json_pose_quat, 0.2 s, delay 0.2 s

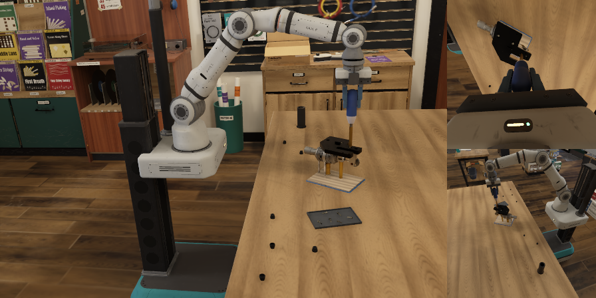R 669 -126 305, 0 0 -100, 100 -1 0, 34. Base. Camera 529 -1617 758, -19 91 -38, 98 18 -7
{"arm": {"position": [0.669, -0.126, 0.305], "rotation": [0.000, 0.711, 0.704, 0.001], "gripper": 0.034}, "base": [0.000, 0.000, 0.000]}

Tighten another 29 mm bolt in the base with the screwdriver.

{"arm": {"position": [0.668, -0.125, 0.301], "rotation": [-0.002, 0.711, 0.703, 0.001], "gripper": 0.000}}
